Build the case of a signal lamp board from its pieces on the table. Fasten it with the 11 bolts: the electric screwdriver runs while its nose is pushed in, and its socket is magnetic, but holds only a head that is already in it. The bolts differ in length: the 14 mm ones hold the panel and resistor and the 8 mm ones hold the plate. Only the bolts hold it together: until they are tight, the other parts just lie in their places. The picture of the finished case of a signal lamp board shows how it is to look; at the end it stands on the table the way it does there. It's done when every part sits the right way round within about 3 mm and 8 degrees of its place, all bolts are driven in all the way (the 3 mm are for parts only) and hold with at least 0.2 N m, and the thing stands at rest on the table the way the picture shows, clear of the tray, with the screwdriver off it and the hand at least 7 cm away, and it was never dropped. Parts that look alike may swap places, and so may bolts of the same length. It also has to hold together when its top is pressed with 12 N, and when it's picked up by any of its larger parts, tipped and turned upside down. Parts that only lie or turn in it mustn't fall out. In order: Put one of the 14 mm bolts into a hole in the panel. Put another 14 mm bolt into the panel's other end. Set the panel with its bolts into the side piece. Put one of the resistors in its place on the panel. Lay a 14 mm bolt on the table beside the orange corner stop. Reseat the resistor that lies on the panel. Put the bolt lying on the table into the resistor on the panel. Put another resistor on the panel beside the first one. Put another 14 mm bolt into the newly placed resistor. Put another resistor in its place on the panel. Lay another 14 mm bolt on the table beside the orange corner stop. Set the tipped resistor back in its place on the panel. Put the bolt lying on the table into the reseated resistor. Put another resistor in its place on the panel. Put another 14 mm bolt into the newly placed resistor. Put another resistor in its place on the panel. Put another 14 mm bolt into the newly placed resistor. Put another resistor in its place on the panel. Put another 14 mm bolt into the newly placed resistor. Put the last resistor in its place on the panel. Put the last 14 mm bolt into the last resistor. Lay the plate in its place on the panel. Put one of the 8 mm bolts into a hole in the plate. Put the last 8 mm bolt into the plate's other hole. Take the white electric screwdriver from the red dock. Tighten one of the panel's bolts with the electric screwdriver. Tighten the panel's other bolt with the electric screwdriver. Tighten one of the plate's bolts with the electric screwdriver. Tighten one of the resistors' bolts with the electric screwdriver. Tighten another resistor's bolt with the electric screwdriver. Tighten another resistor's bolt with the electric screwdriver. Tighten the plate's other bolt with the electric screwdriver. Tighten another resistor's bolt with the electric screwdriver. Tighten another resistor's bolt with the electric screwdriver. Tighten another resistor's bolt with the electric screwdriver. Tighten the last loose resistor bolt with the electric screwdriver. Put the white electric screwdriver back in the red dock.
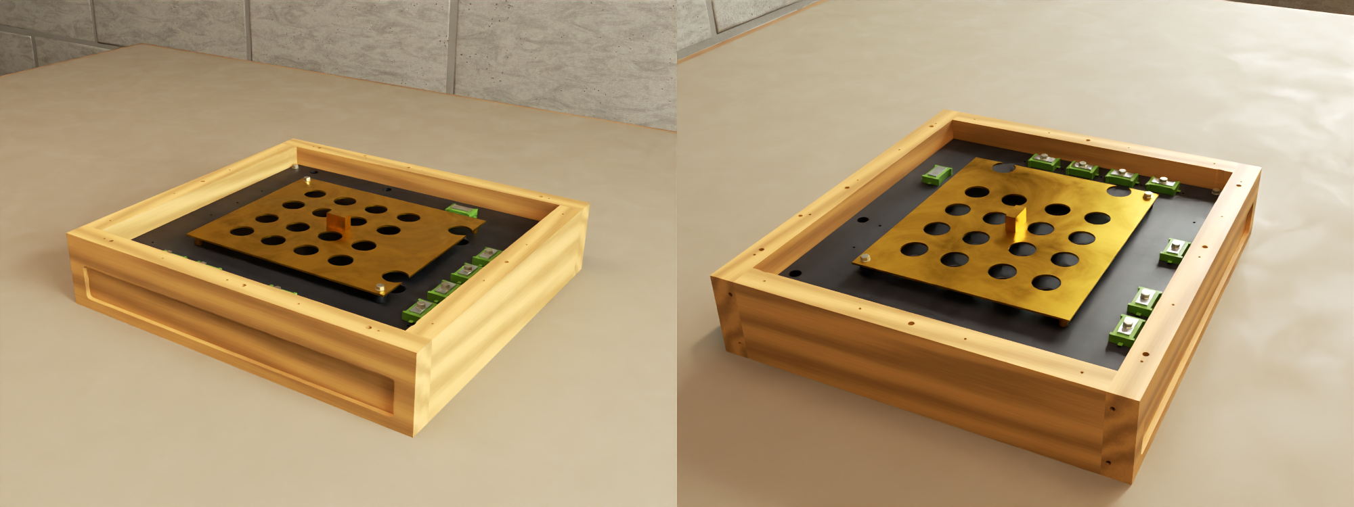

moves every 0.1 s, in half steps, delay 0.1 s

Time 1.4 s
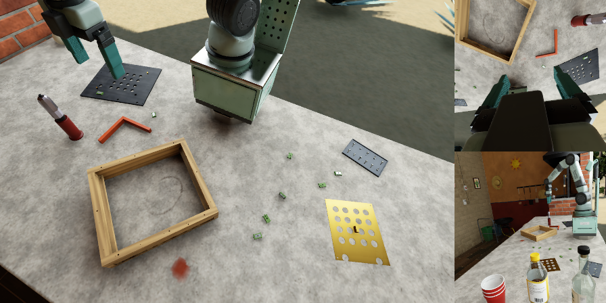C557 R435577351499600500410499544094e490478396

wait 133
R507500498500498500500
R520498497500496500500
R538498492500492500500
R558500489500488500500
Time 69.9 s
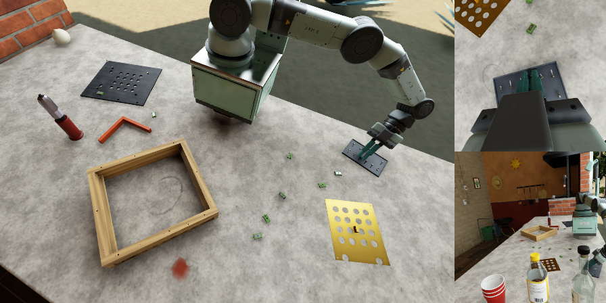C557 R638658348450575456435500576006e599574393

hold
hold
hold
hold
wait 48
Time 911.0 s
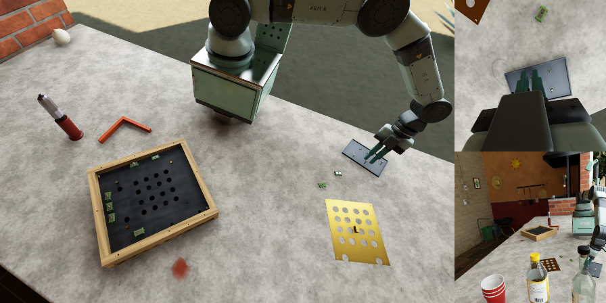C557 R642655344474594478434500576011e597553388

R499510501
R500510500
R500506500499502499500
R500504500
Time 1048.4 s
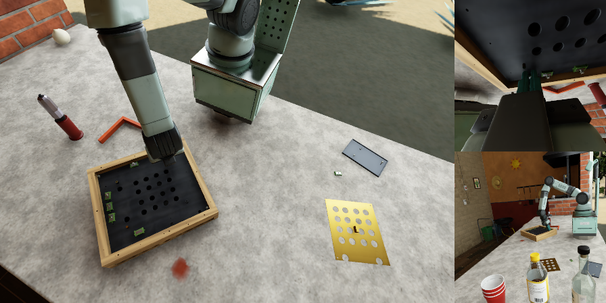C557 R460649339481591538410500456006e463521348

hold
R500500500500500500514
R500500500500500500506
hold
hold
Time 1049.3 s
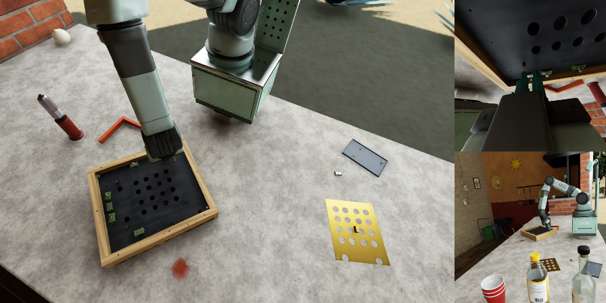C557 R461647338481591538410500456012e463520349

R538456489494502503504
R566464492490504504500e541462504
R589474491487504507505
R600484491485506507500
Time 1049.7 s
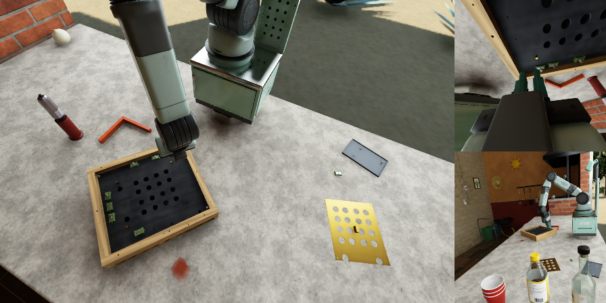C557 R472638336479592533409495458017e469512351

R603490491485508505503
R606494491485508505500
R609496491483508503500e572486486
R605498493483508500500
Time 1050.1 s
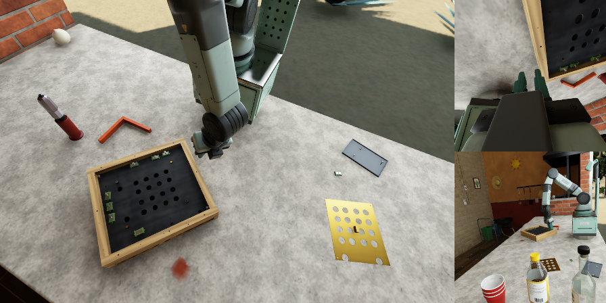C557 R495636334476594523408486464020e486507347

R606498494484508499505
R605500493484508499500
R607502492486510497500
R609502494487510496500
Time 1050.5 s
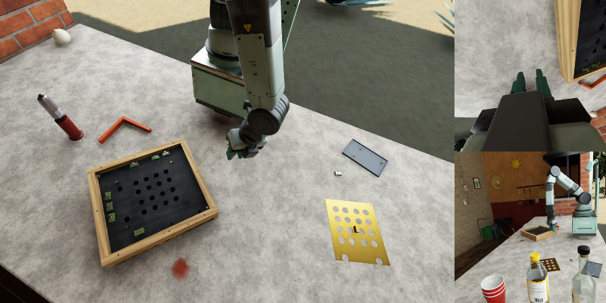C557 R518636332478597513406482472025e502505345

R606504494487508493505e562506496
R610506492487508493500
R607508492490510493500
R607508492491510492500
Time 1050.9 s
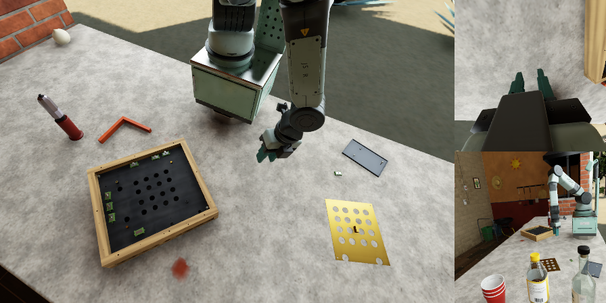C557 R542637331482598505403483480030e518506344

R607510495493508490503
R609512497493508490500e555524495
R609514497494508492500
R607516498497508492500
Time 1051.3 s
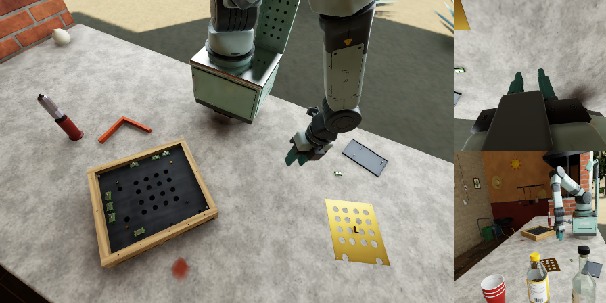C557 R566639330489599501401489488033e531510343

R606518502497508492500
R606520505497508492500
R605524507497508492500
R603530508500508492500
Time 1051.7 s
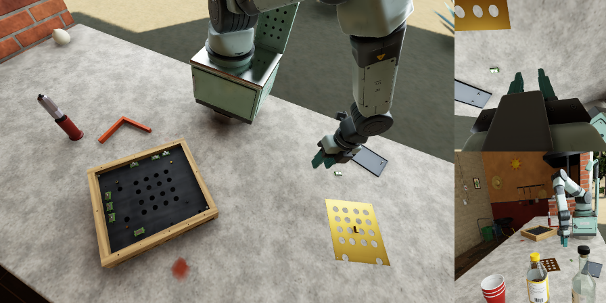C557 R590643330494600499400494495033e544518343

R595536508500506492500e551556496
R578542509500506494500
R555540506500504494500
R533530504
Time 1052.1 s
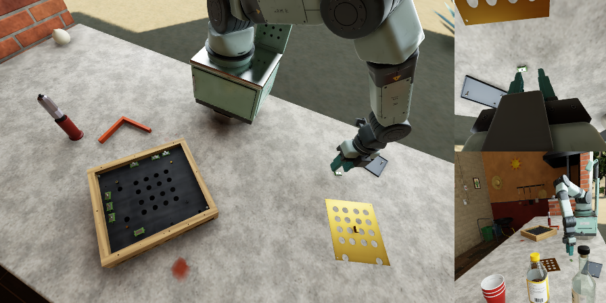C557 R609652333499600500400499500033e556530342

R516520501
R506512500
R503504500
hold
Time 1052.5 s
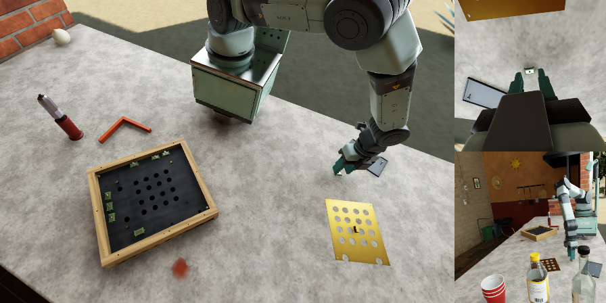C557 R612656333500600500400500500033e560535342

hold
R500500500
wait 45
R500502500
R500506500500502500500
R500510500
R501510499
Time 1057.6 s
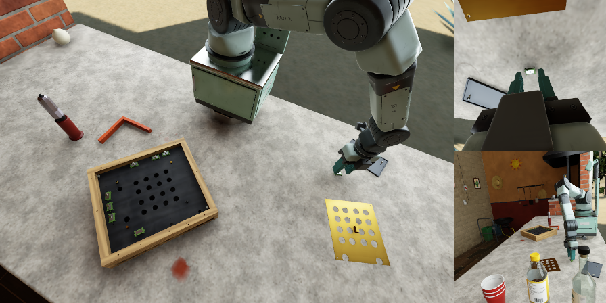C557 R612656333500600500400500500033e560535343

R501510499
R500510500
R500508500
R500506500
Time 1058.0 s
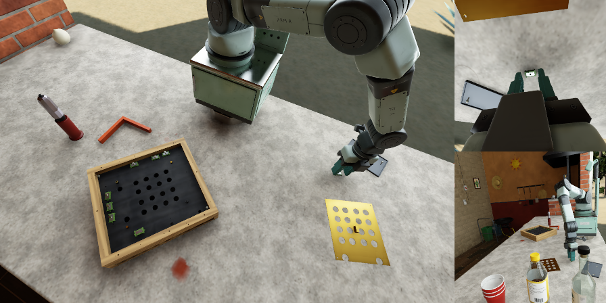C557 R613658333500600500400500501033e561537342

R499506499
R499506499
R500506500
R500504500
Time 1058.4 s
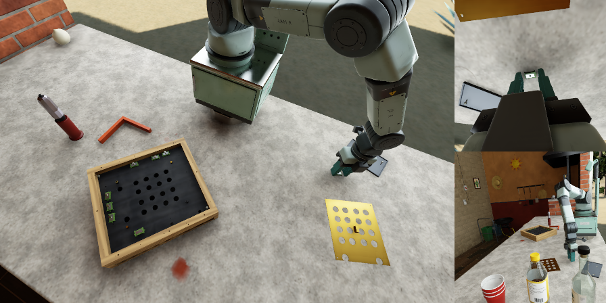C557 R612660333500600500400500501033e562538342

R500504500
R500504500
R500504500
R500506500
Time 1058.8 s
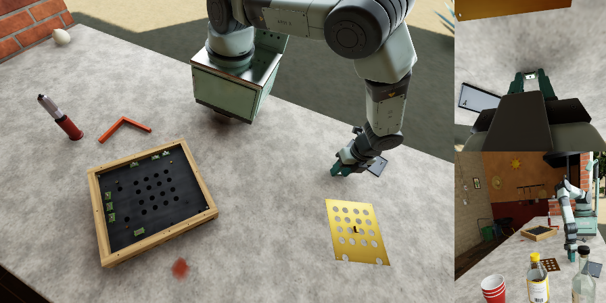C557 R612661333500600500400500501033e562539342

R500506500
R500506500
R500500500
hold
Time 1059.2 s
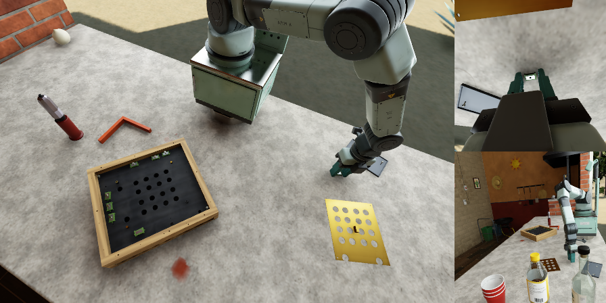C557 R612661333500600500400500501033e562539342

hold
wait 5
R500498500
R500496500500500500494
hold
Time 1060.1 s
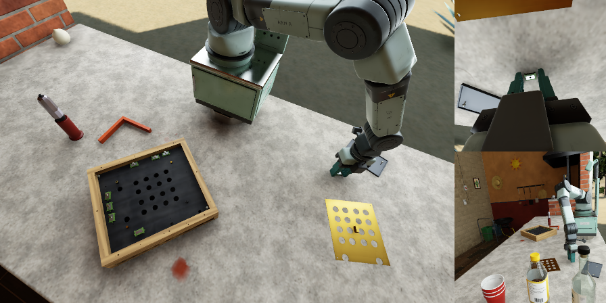C557 R612661333500600500400500501033e562539342

R500498500500500500494
hold
R500500500500500500494
hold
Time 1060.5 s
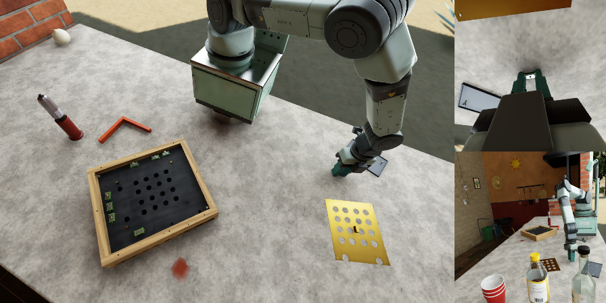C557 R612661333500600500400500501022e562539342

R500500500500500500494
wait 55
R500492500
R500480500
R499460499
R494440497
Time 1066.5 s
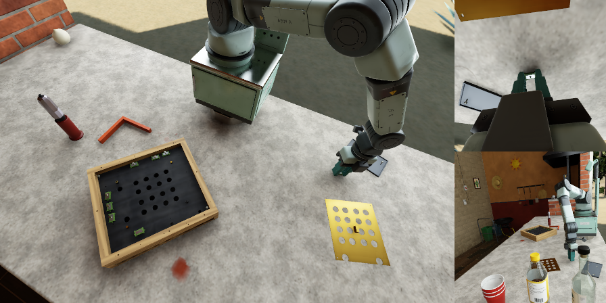C557 R613659333500600500400500500022e561537343

R486422495497500500500
R476410493493500502500
R464408488490500502500
R453410482487498502500e452420529
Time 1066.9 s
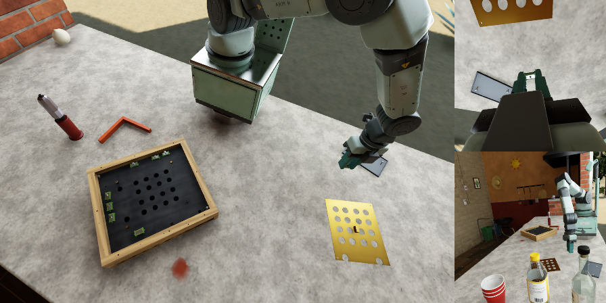C557 R609642332500600497400500501022e556523346

R442416477483498503500
R433422474480500506500
R426432473479500507500
R419436472478498509500
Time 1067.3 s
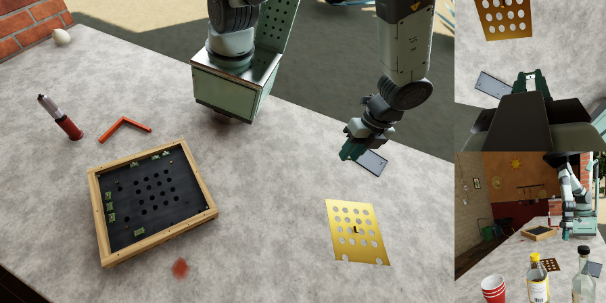C557 R597624327498599484400498500022e546506354

R416442472479498510500
R412444468476500513500
R409450468476500516500
R406454471478500517500
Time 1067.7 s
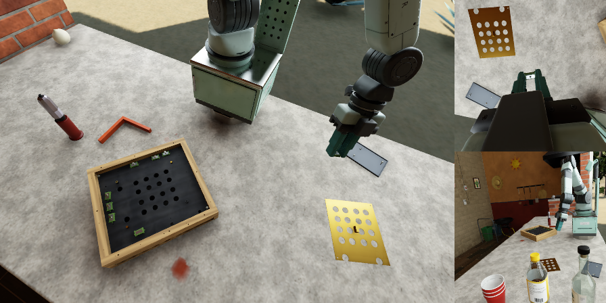C557 R578610320492594468400491499022e538493366

R403456471478500520500
R402458469478502523500
R400462468479502524500
R400466468481502526500
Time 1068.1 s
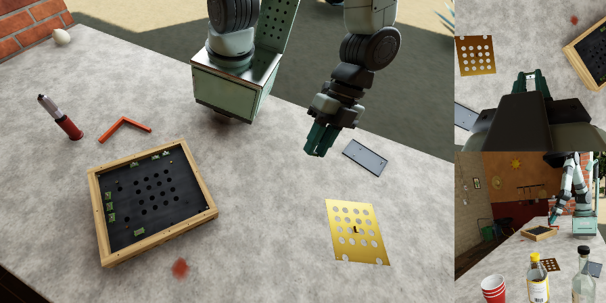C557 R557601314478585452403477502022e533486375

R396466469481504529500
R398466471484504529500
R399470469486506531500
R396472469488506533500
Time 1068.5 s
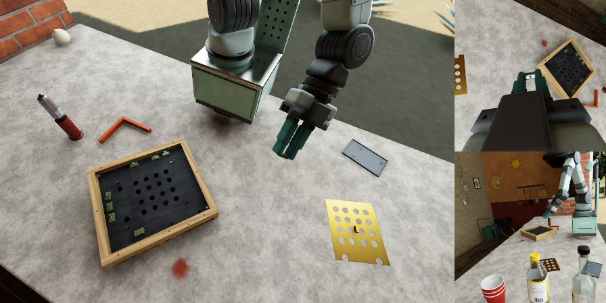C557 R535593307461572442409458508022e530484378

R396474472489508534500
R396474475491508536500
R393476475492510537500
R396476475495510537500
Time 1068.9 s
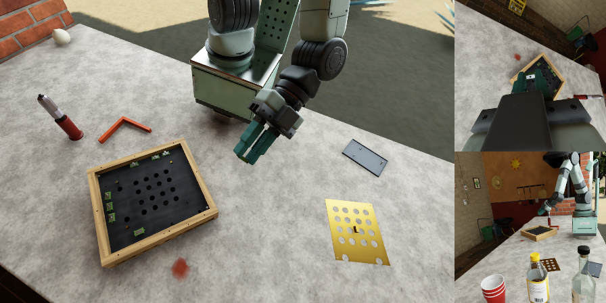C557 R512587301442555440424438517022e528485374

R396478475498512537500
R393478475499514538500
R393478475501514540500
R393480475504516540500
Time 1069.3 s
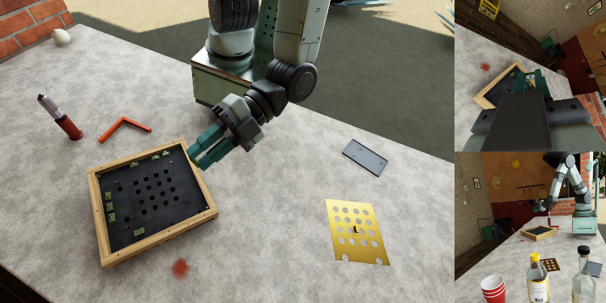C557 R489583295424535445446420524022e527490365

R398482476505518538500
R399482478506518537500
R398484476508520538500
R399486475511520538500
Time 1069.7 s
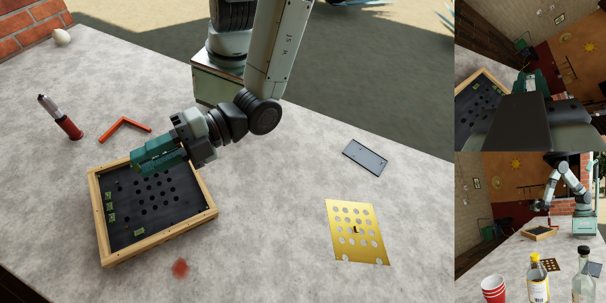C557 R465578290411512457475407526022e525499352

R401488476513522538500
R402488478515524537500
R411492480515524534500
R419494483513522529500
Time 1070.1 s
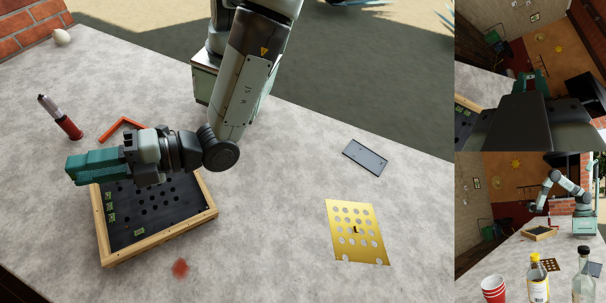C557 R443576285404489473506402518022e521513339

R440496487510516521500
R462498491507510513500
R477500495504506507500
R489502497503504503500
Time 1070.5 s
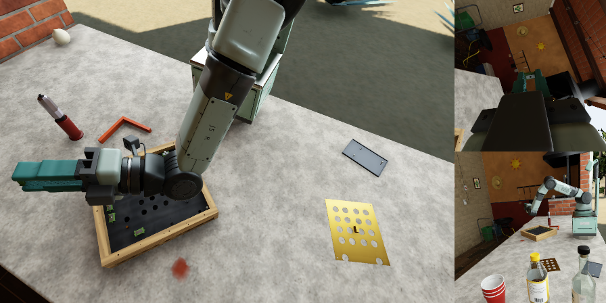C557 R429575282405474484525403508022e516525331

R496502499501502501500
hold
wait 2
R500500500
hold
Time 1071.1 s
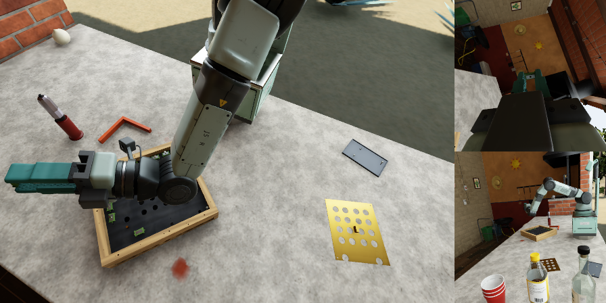C557 R427575281405473485527404507022e515527330

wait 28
R499500501499500499500
R496502507494500486500
R490506516490500470500
R486512523484502456500
R486518529479504447500
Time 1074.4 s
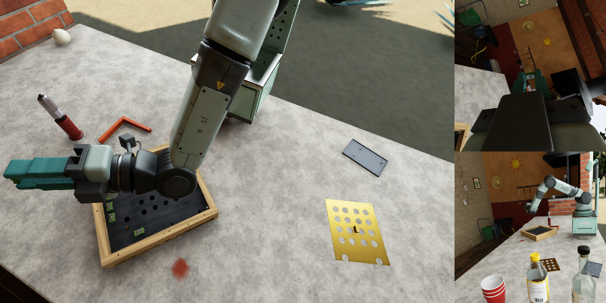C557 R426576284402486486512401512022e513522332

R486522531476508444500
R486526531476510441500
R486532531476512441500
R488532530475516442500
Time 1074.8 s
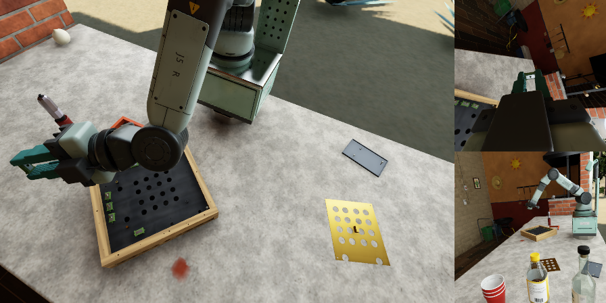C557 R423581290404527491472409530022e506507343

R491534530476520444500
R492538531478522442500
R493542530479524444500
R495546531481526445500
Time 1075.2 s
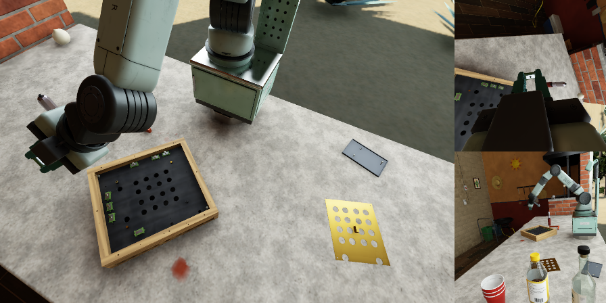C557 R421589297423564497444435552022e495498353

R496552530482528447500
R496558530484528448500
R498566531486530448500
R499576530488532446500
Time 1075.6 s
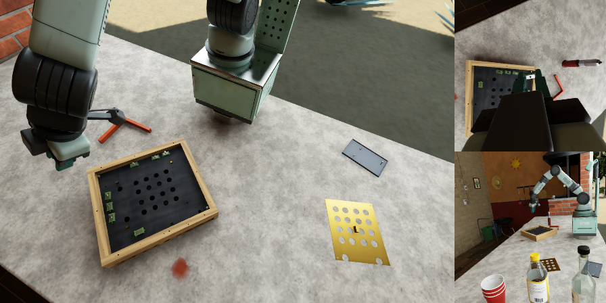C557 R420600304453588500438467571022e481498359

R499590527491532449500e400548517
R498602526494530455500
R500606520495524465500
R502604513497516475500
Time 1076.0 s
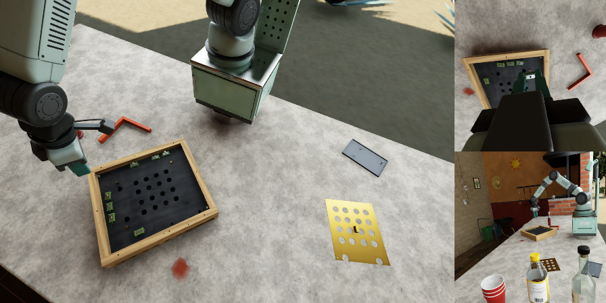C557 R419621309487599501449493586022e460508362

R502596510497510483500
R500580508498508490500
R501556504
R499536501500502497500
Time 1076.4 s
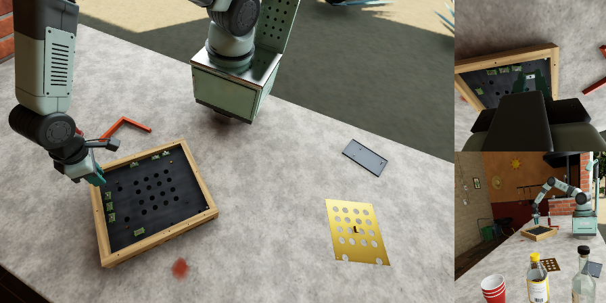C557 R420640311499600500456500590022e449521360

R499516499
R500508500
hold
hold
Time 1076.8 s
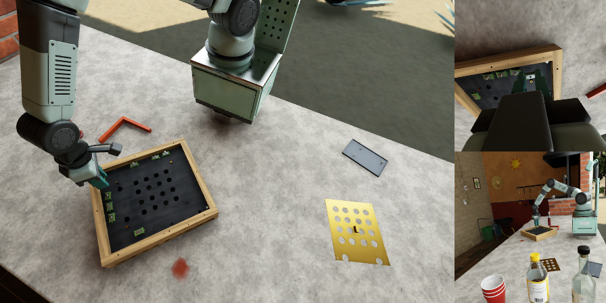C557 R420644311500600500456500590022e448525359

R500500500
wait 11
R500502500
R500506500
R499510499
R499510499
R499510499
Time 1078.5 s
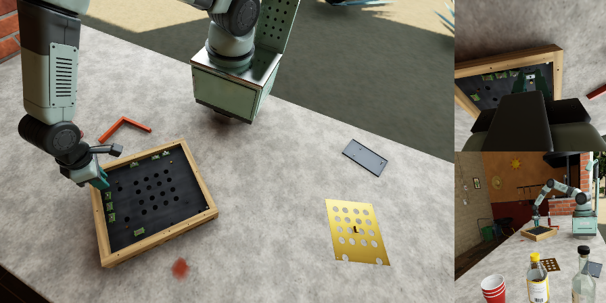C557 R419645311500600500456500590022e447526359

R500510497
R500510497
R499510499
R499510499
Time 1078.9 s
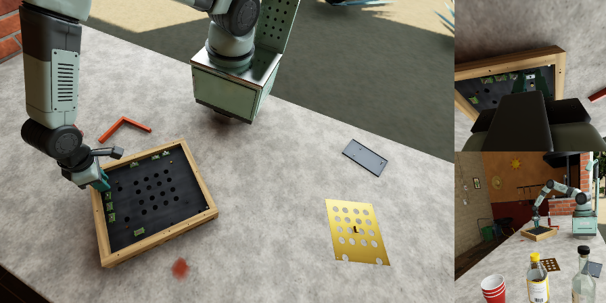C557 R419647311500600500456500590022e447528358

R499508499
R500506500
R500506500
R500506500
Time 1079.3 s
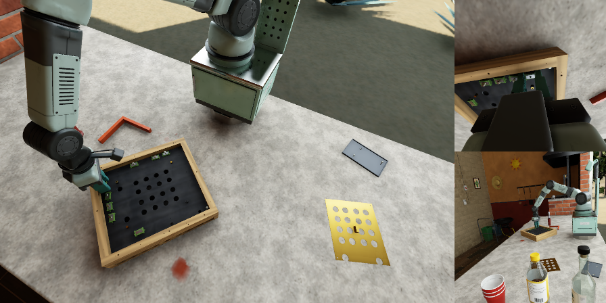C557 R419649310500600500456500590022e446529357

R500504500
R501504499
R501504499
R500500500
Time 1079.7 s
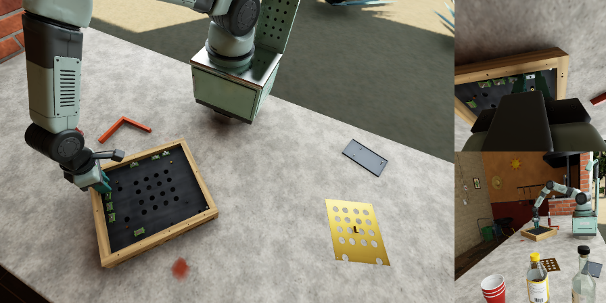C557 R419650310500600500456500590022e446530357

hold
hold
hold
hold
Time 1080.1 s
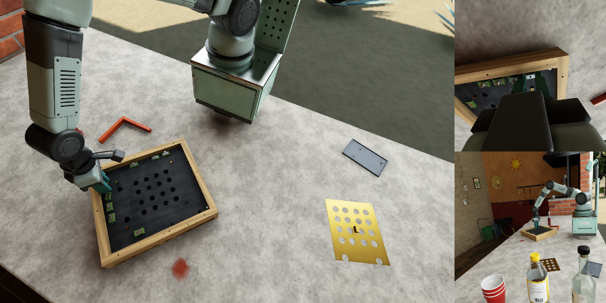C557 R419650310500600500456500590022e446530357

hold
hold
hold
hold
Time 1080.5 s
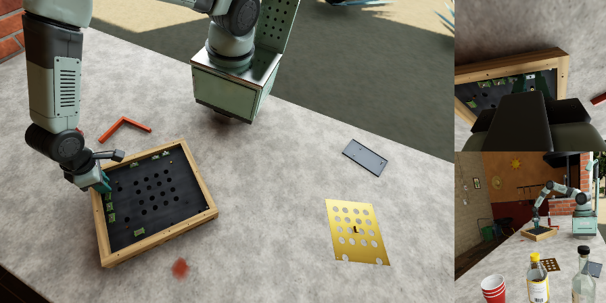C557 R419650310500600500456500590022e446530357

R500502500
hold
hold
hold
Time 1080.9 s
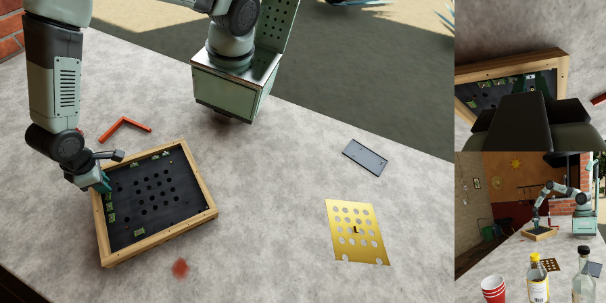C557 R419650310500600500456500590022e446530357

hold
hold
hold
hold
